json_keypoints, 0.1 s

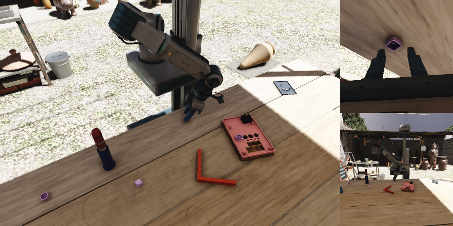R 113 396 37, 33 -22 -92, 57 82 1, 37. Base. Camera 514 927 688, -37 -62 -69, -85 53 -2
{"arm": {"points": [72.9, 421.7, 147.1, 96.4, 372.1, 36.7, 128.8, 419.3, 37.2]}, "base": [0.0, 0.0, 0.000]}

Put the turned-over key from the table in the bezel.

{"arm": {"points": [92.7, 419.9, 153.7, 89.9, 378.1, 37.7, 135.0, 413.4, 38.0]}}
